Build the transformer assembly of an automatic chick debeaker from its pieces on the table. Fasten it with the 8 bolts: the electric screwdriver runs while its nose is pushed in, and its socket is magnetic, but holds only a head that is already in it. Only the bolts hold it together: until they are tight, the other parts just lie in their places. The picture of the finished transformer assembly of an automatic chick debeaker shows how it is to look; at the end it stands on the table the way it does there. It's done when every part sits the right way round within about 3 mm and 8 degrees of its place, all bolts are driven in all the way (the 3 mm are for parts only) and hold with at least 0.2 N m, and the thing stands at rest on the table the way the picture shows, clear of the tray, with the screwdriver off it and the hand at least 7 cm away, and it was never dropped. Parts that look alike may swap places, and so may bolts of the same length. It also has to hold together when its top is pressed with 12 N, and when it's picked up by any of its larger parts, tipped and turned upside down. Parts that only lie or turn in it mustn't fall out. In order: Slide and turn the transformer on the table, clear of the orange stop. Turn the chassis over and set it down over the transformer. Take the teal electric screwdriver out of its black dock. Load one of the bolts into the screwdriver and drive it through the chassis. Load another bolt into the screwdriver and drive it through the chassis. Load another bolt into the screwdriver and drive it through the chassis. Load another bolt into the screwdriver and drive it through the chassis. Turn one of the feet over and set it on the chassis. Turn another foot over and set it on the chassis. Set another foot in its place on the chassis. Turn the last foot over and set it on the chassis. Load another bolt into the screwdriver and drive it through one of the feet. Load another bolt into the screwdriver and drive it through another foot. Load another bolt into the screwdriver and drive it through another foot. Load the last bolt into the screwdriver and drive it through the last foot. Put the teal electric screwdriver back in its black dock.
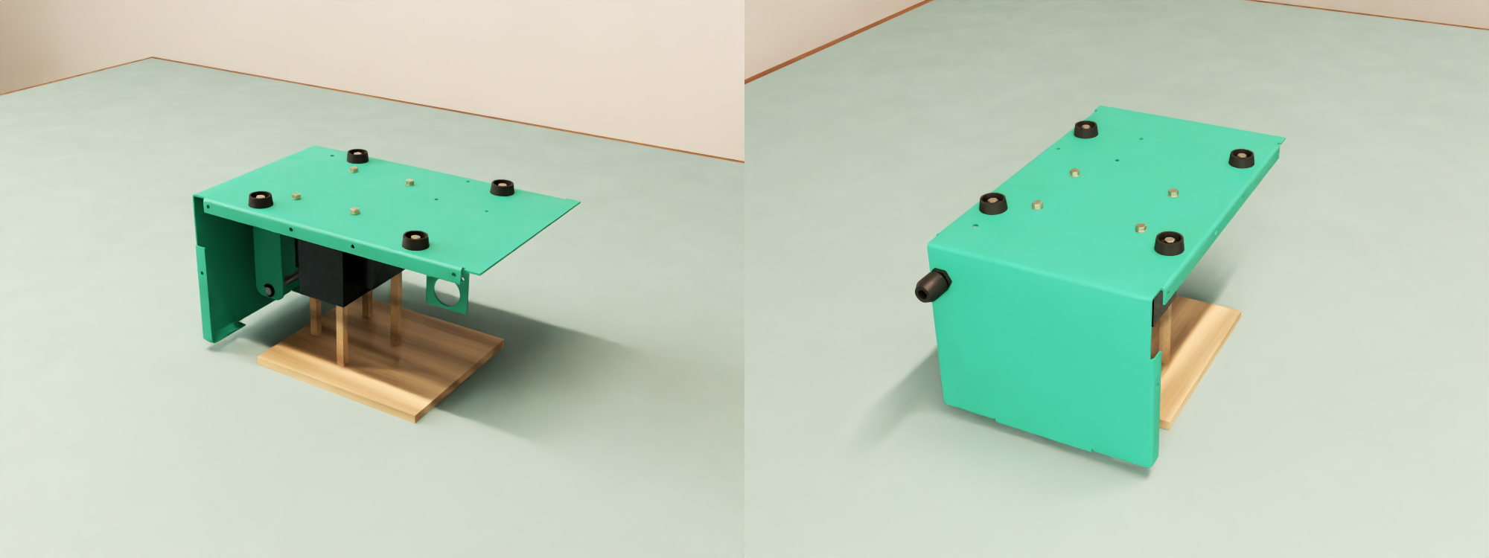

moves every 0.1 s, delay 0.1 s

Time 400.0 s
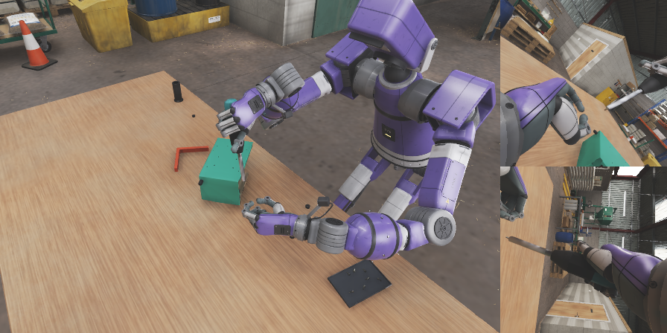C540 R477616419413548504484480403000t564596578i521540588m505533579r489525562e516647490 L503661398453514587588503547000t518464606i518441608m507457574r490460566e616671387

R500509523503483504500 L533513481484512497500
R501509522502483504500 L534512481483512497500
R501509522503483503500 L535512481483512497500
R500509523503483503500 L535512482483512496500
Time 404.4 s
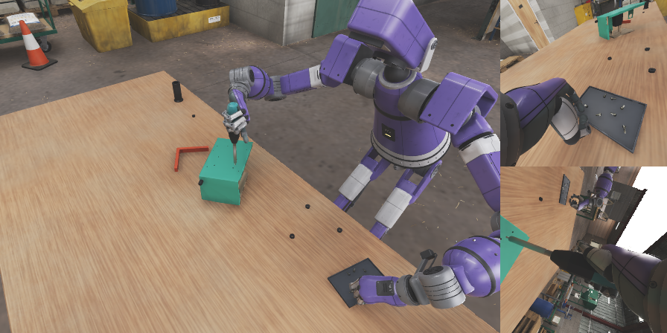C540 R477639451431532435568499427000t564596578i521540588m505533579r489525561e524657554 L575705358505596527599499483000t518464606i518441608m507457574r490460566e660654373

hold
hold
hold
R500500500501500499500
R497502498502500499500
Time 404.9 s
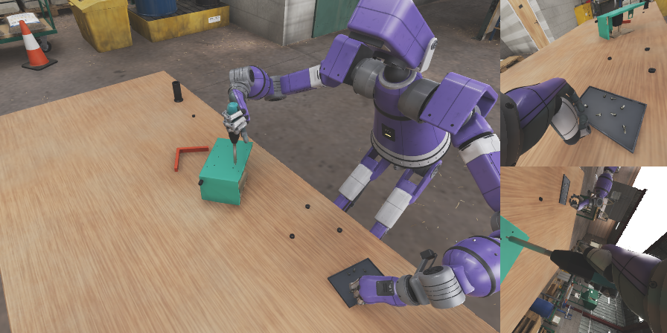C540 R477639451431532435568499427000t564596578i521540588m505533579r489525561e524657554 L575705358505596527599499483000t518464606i518441608m507457574r490460566e660654373

R495502496
R495502496502500500500
R497502497
R499502499
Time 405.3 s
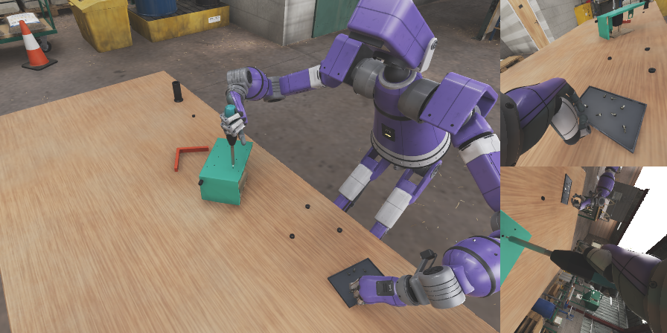C540 R475641449431534436568501427000t564596578i521540588m505533579r489525561e523657552 L575706358506596527599499483000t518464606i518441608m507457574r490460566e660654373

R501502501501500499500
R501501501
hold
hold
R501500500
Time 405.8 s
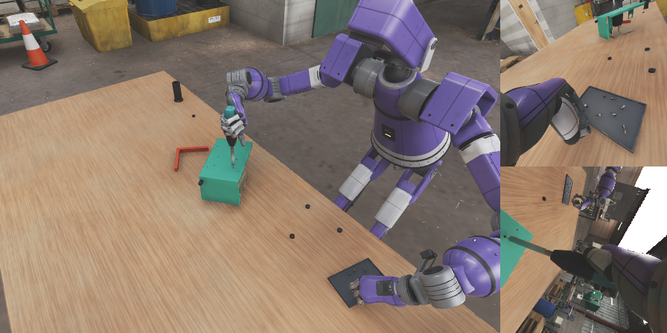C540 R475642449431534436568501427000t564596578i521540588m505533579r489525561e523658552 L575705358505596527599499483000t518464606i518441608m507457574r490460566e660654373

hold
hold
R500499501
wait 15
R500500499
hold
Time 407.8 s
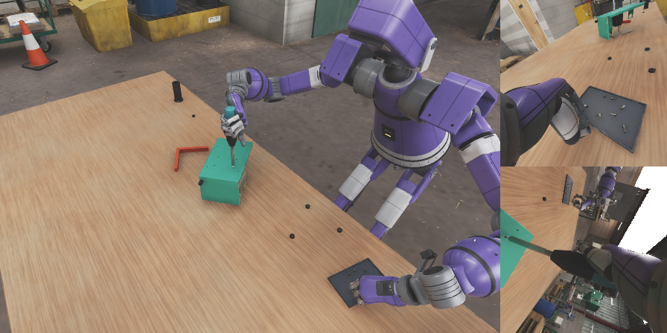C540 R475642449431534436568501427000t564596578i521540588m505533579r489525561e523658552 L575705358505596527599499483000t518464606i518441608m507457574r490460566e660654373

R500501500
R501501501
R501501501
hold
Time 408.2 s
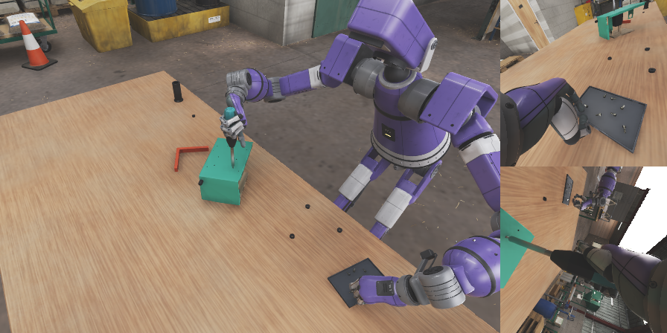C540 R475643449431534436568501427000t564596578i521540588m505533579r489525561e523658552 L575706358505596527599499483000t518464606i518441608m507457574r490460566e660654373

R500501500
hold
hold
hold
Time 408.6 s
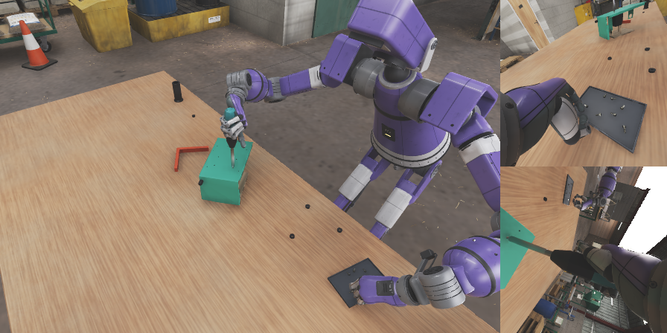C540 R475643449431534436568501427000t564596578i521540588m505533579r489525561e524658552 L575706358505596527599499483000t518464606i518441608m507457574r490460566e660654373

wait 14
R500500501
R500501501
R500502500
hold
R500502500
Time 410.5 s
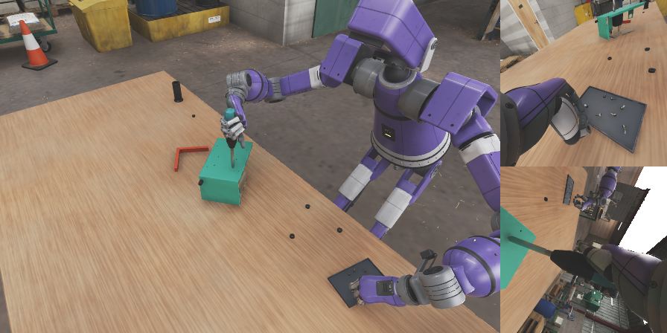C540 R475644449431534436568501427000t564596578i521540588m505533579r489525561e524658552 L575705358505596527599499483000t518464606i518441608m507457574r490460566e660654373

R499501500
R498501500
R498501499
hold
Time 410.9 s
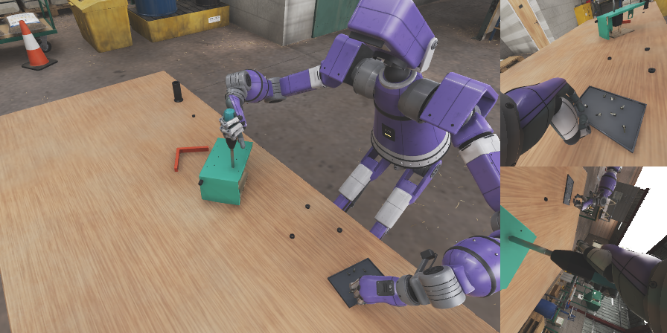C540 R475644449431535436568501427000t564597578i521540588m505533579r489525561e524658552 L575705358505596527599499483000t518464606i518441608m507457574r490460566e660654373

R499501500
R500501500
R503500501
R505500501
R505501500i500499491m500501492r500503493
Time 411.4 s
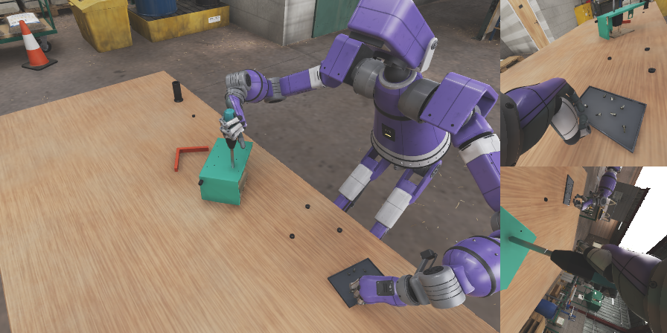C540 R475644449431535436568501427000t564597578i521540588m505533579r489525561e524658552 L575706358505596527599499483000t518464606i518441608m507457574r490460566e660654373

R504501500
R502501500
R500501501i501499491r500503493
R497501501
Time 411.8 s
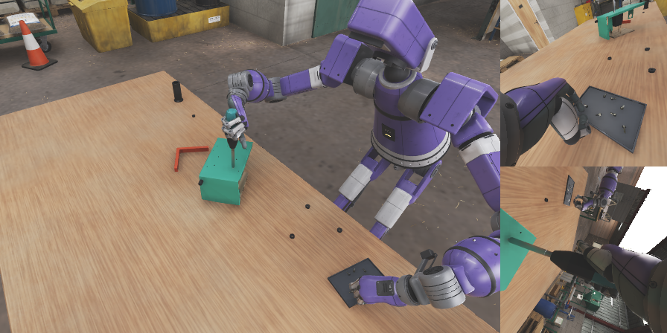C540 R476644449431534436568501427000t564596578i521539587m505533579r489524560e524658553 L575705358505596527599499483000t518464606i518441608m507457574r490460566e660654373

R496500502
R497500502m501501492
hold
hold
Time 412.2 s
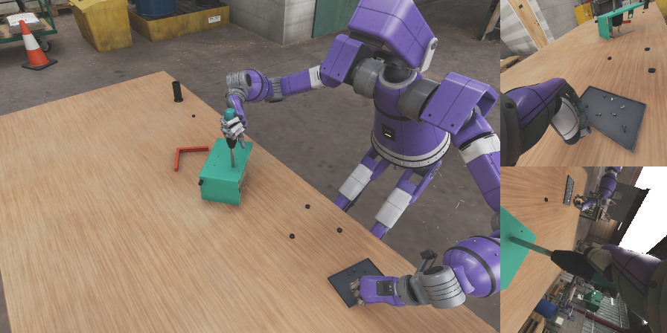C540 R475644450431535436568501427000t564597578i521539587m505533579r489524560e524658552 L575706358505596527599499483000t518464606i518441608m507457574r490460566e660654373

hold
R501501499
R502501498
hold
Ri500499491
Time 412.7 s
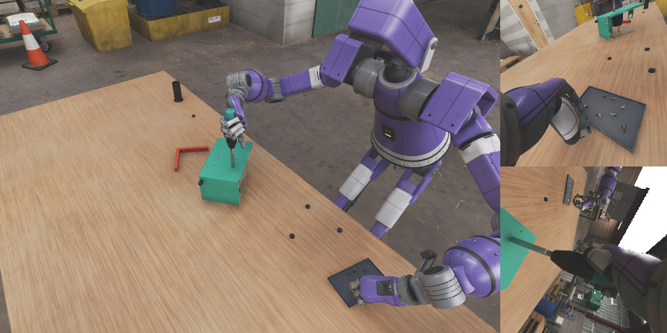C540 R475644449431535436568501427000t564597578i521539587m505532579r489524560e524658552 L575705358505596527599499483000t518464606i518441608m507457574r490460566e660654373

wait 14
R500501500
R500502500
R500503500
R500503500
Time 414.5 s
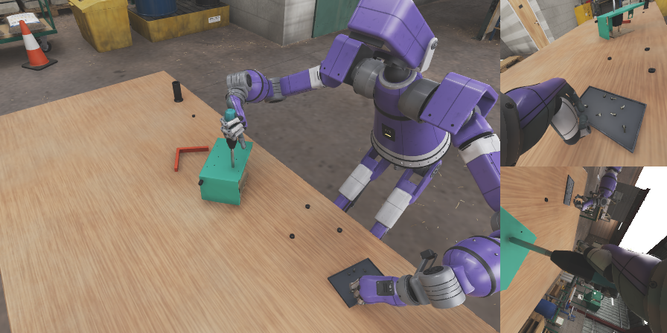C540 R475644449431535436568501427000t564597578i521539587m505532579r489524560e524658552 L575705358505596527599499483000t518464606i518441608m507457574r490460566e660654373

R500503500
hold
hold
hold
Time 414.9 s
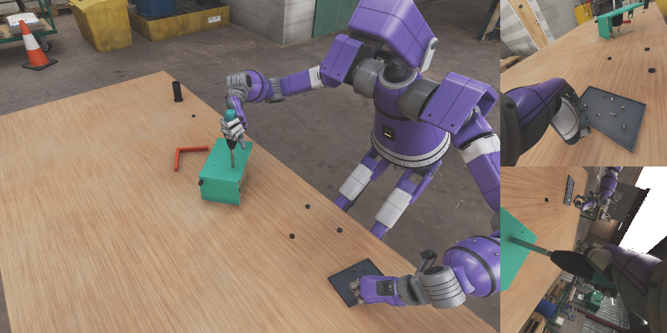C540 R475645449431535436568501427000t564597578i521539587m505532579r489524560e524659552 L575705358505596527599499483000t518464606i518441608m507457574r490460566e660654373

hold
R500503499
hold
hold
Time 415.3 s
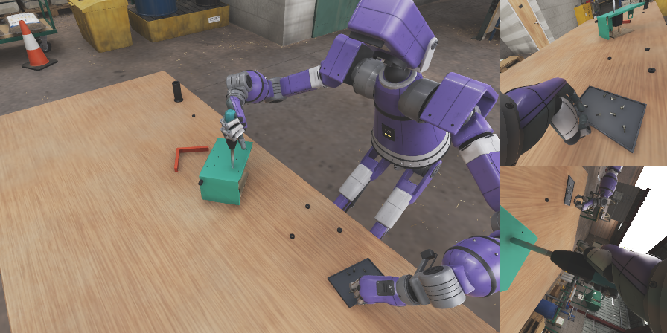C540 R475645449431535436568501427000t564597578i521539587m505532579r489524560e524659552 L575705358505596527599499483000t518464606i518441608m507457574r490460566e660654373

hold
hold
hold
hold
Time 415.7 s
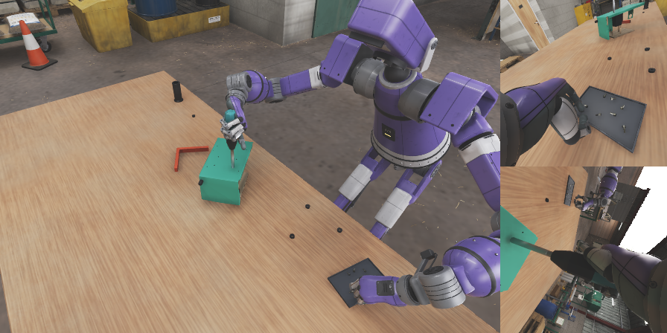C540 R475645449431535436568501427000t564597578i521539587m505532579r489524560e524659552 L575705358505596527599499483000t518464606i518441608m507457574r490460566e660654373

hold
hold
hold
hold
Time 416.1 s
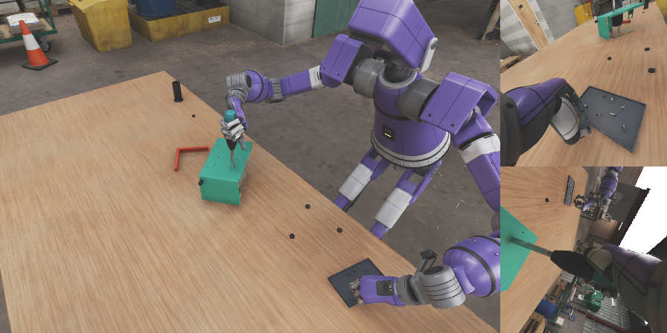C540 R475645449431535436568501427000t564597578i521539587m505532579r489524560e524659552 L575705358505596527599499483000t518464606i518441608m507457574r490460566e660654373

hold
hold
hold
hold
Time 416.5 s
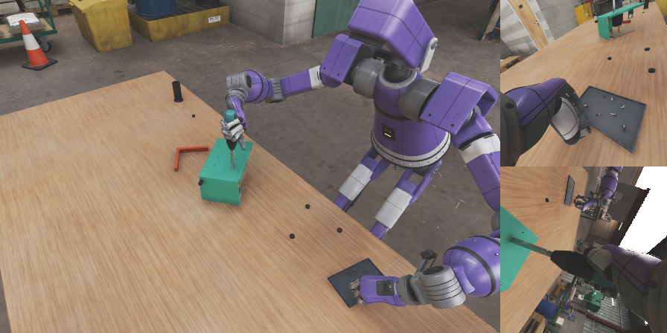C540 R475645449431535436568501427000t564597578i521539587m505532579r489524560e524659552 L575705358505596527599499483000t518464606i518441608m507457574r490460566e660654373

hold
hold
hold
hold
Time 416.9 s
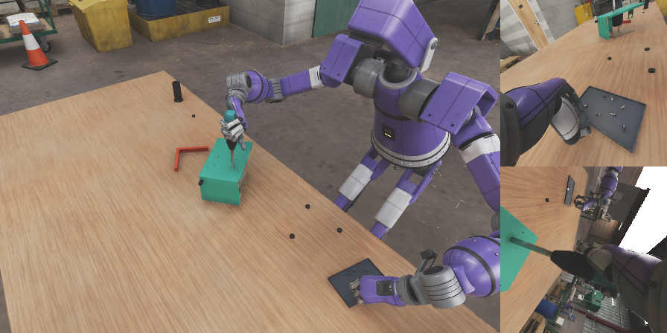C540 R475645449431535436568501427000t564597578i521539587m505532579r489524560e524659552 L575705358505596527599499483000t518464606i518441608m507457574r490460566e660654373

hold
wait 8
R500502500
R501503500
R501503500
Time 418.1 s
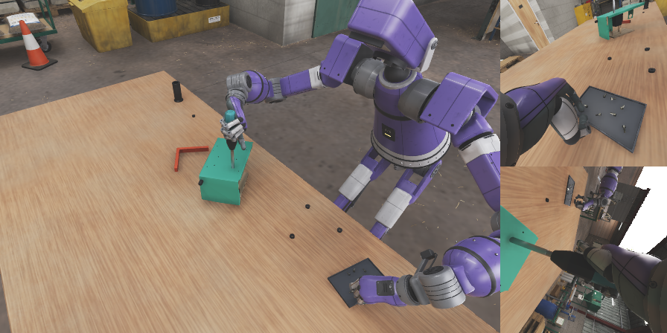C540 R475645449431535436568501427000t564597578i521539587m505532579r489524560e524659552 L575705358505596527599499483000t518464606i518441608m507457574r490460566e660654373

R500503500
hold
R500503500
R500504500
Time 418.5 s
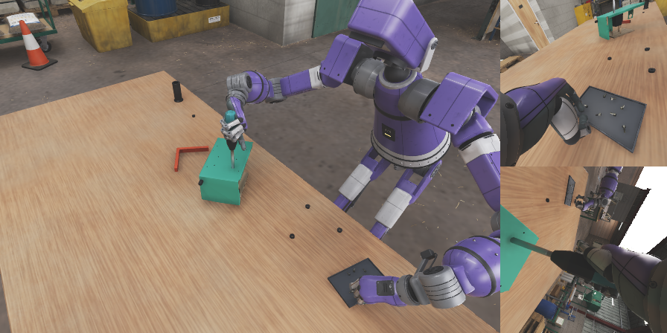C540 R476646449431535436568501427000t564597578i521539587m505532579r489524560e524659552 L575705358505596527599499483000t518464606i518441608m507457574r490460566e660654373

Rm500500491r500503492
hold
hold
hold
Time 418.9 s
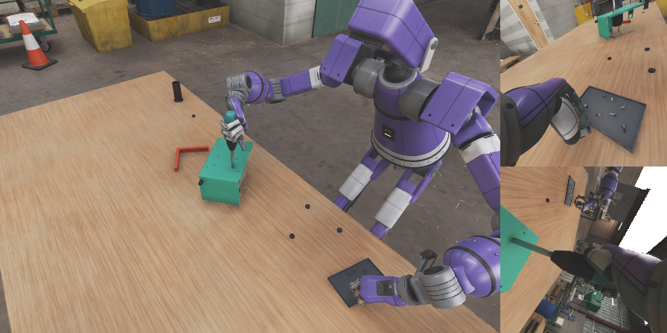C540 R475646449431535436568501427000t564597578i521539587m505532579r489524560e524659552 L575705358505596527599499483000t518464606i518441608m507457574r490460566e660654373

hold
R500502500
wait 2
R500501500
R500499500
R500498500
R500498500
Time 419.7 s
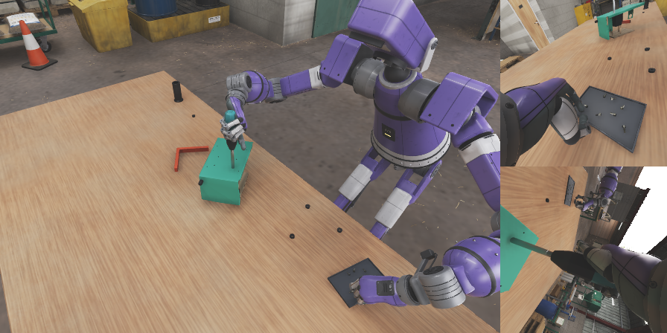C540 R475645449431535436568501427000t564597578i521539587m505532578r489524560e524659552 L575705358505596527599499483000t518464606i518441608m507457574r490460566e660654373

hold
hold
hold
hold
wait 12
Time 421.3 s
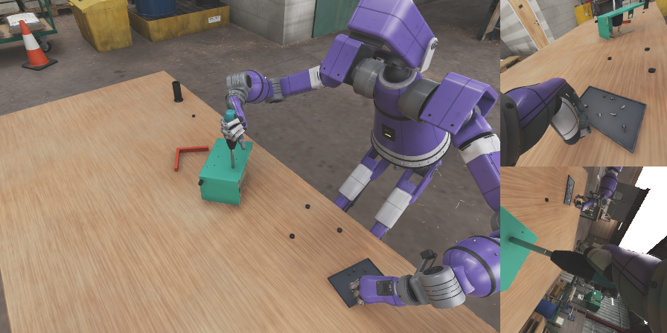C540 R475645449431535436568501427000t564597578i521539587m505532578r489524560e524659552 L575705358505596527599499483000t518464606i518441608m507457574r490460566e660654373

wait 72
L500504507
L501509517
L502513518
L502513512
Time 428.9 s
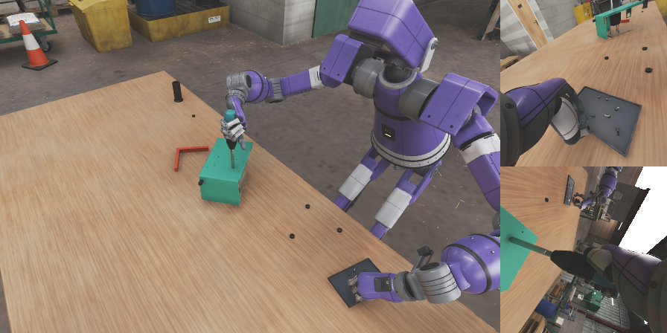C540 R475645449431535436568501427000t564597578i521539587m505532578r489524560e524659552 L576708362505596527599499483000t518464606i518441608m507457574r490460566e662654374

L501511506
L500507502
L500503500
L500503499
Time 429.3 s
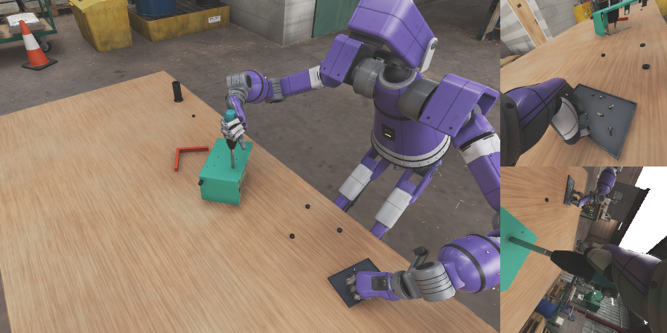C540 R475645449431535436568501427000t564597578i521539587m505532578r489524560e524659552 L576712364505596527599499483000t518464606i518441608m507457574r490460566e663656375

hold
hold
Lt500501501
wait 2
Li500499501
Lt499501501
Lt499500501i500501501
Lt499496501i500504501
Lt500496500
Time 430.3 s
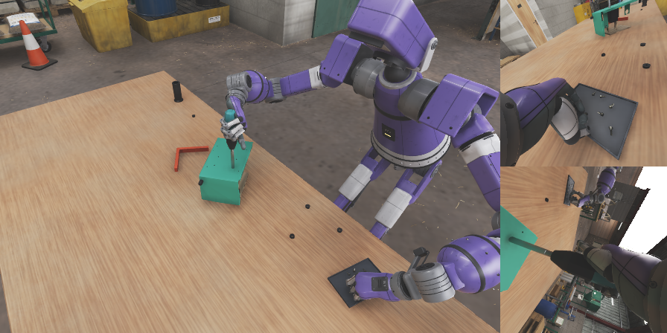C540 R475645449431535436568501427000t564597578i521539587m505532578r489524560e524659552 L576712364505596527599499483000t518464606i519442608m507457574r490460566e663656375

Li500505500
Lt500497500i501505500
hold
Lt500499500i500501500
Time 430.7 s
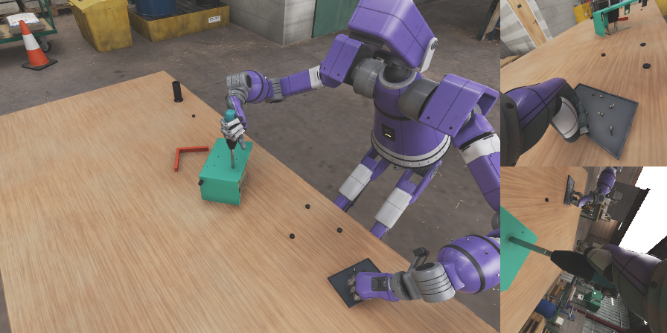C540 R475645449431535436568501427000t564597578i521539587m505532578r489524560e524659552 L576712364505596527599500483000t518460606i519447608m507457574r490460566e663656375

Lt500501499
Lm500500499r500500499
hold
hold
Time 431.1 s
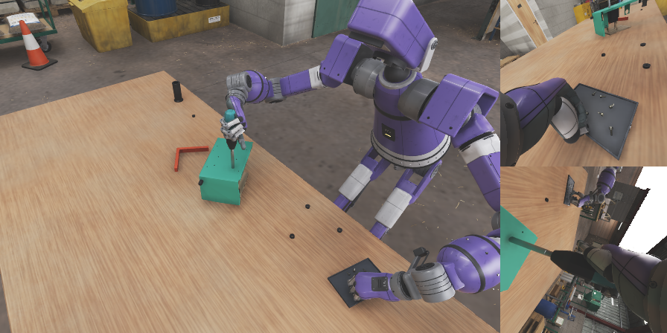C540 R475645449431535436568501427000t564597578i521539587m505532578r489524560e524659552 L576712364505596527599499483000t518461606i519448608m507457574r490460565e663656375

Lt500499500i500501500
Lm500500499
hold
Li500501499r500500499
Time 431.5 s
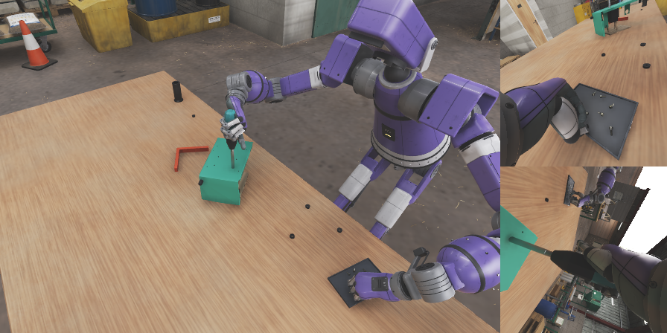C540 R475645449431535436568501427000t564597578i521539587m505532578r489524560e524659552 L576712364505596527599499483000t518461606i519448608m507456573r490460565e663656375

L501500500t500498499i500502499m500500498r500500498
L501498500m500500497r500500497
L500496500
L499495500m500500498r500499498
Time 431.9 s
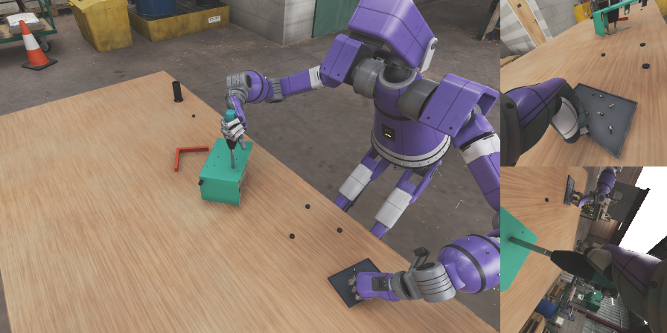C540 R475645449431535436568501427000t564597578i521539587m505532578r489524560e524659552 L576712364506596527599499483000t517461606i519448608m507456570r490460562e663656375

L500494500
L500493500
hold
hold
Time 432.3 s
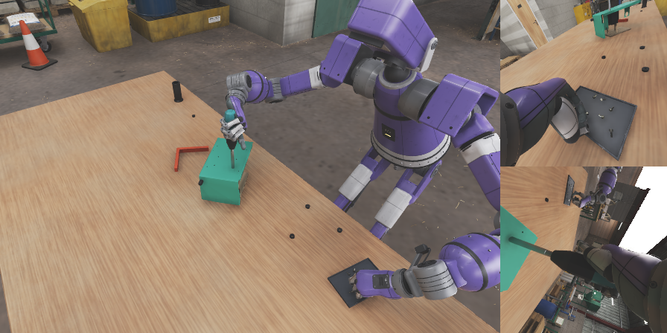C540 R475645449431535436568501427000t564597578i521539587m505532578r489524560e524659552 L576709364505596527599499483000t517461606i519448608m507456569r490459561e663655374

hold
Lm499500499
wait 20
R500499500 L500497500
R500495500 L497488501501500500500
R500490500 L492480503503500499500
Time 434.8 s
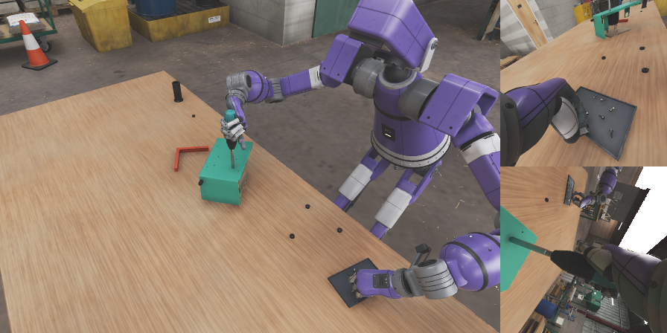C540 R475645449431535436568501427000t564597578i521539587m505532578r489524560e524659552 L576709364505596527599499483000t517461606i519448608m506456568r490459561e663655374

R500484500 L484475507506500499500
R500483500 L478473511509500499500
R500482499500500499500 L474472512510500499500
R500480497498499499500 L471472513511500499500
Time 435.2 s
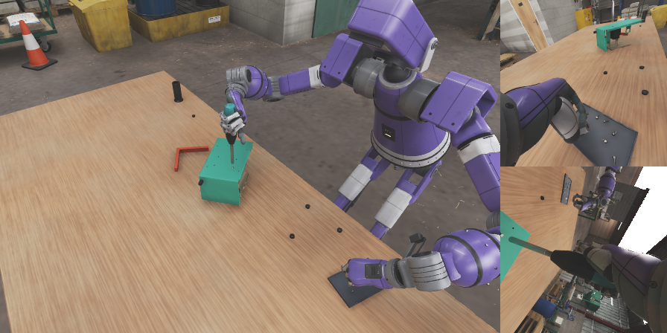C540 R475639449431534436568501427000t564597578i521539587m505532578r489524560e522657551 L568697368507593537599499483000t517461606i519448608m506456568r490459561e657655373

R501478494497499498500 L470474513512499499500
R501477493496499497500 L470476513513497500500e471500498
R500476492495498497500 L468478515514495501500
R500476492495498497500 L467480516514493502500
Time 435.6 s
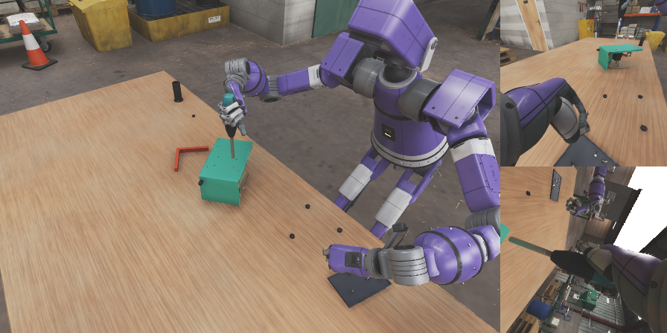C540 R475629446433533433569495428000t564597578i521539587m505532578r489524560e519654547 L555685375506584554599501486000t517461606i519448608m506456568r490459561e644656371

R501477492495498497500 L468484516514491502500
R500477491495498497500 L468486515515490503500
R500477490494498497500 L468487515515489504500
R499480489494499497500 L470489514514489504500
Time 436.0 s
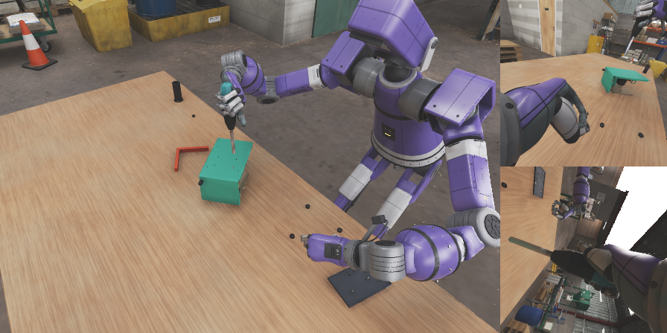C540 R475619442437530428571486431000t564597578i521539587m505532578r489524560e516653541 L540678383496570571600506500000t517461606i519448608m506456568r490459561e635659373

R500485487493498496500 L470488515515490503500
R500492485492497495500i501499491 L469488515515490503500
R500499483491498495500 L468489515514489503500
R500503482491498495500 L467489516515489503500e486510509
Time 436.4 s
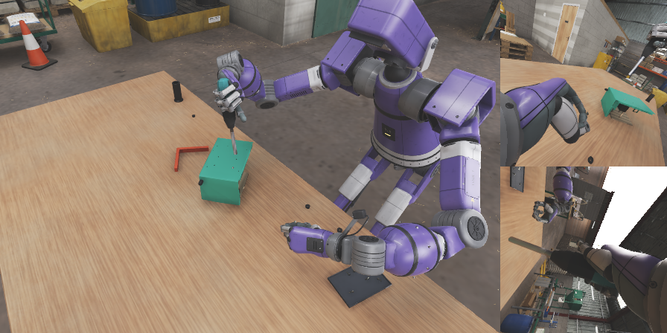C540 R475614436441525423572474436000t564596578i521539587m505532578r489524560e515654534 L526672389481552583598508517000t517461606i519448608m506456568r490459561e628663377

R500505482491497495500 L467488518515490504500
R500506482491497496500 L468487517514490504500
R500505482491498496500 L469488517514489503500
R500504481492498495500 L469488517515489503500
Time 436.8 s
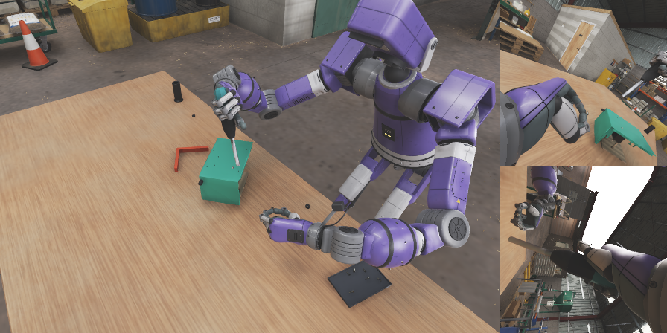C540 R475616427445517418573461444000t564596578i521538587m505532578r489524560e517660526 L511666397466532589594507534000t517461606i519448608m506456568r490459561e621667382

R500504482492497495500 L470487517515490503500
R499504484493498496500 L472488516513490503500
R499504486494498496500 L475490514512491503500e487504510
R500502489495499497500 L481492510509493502500
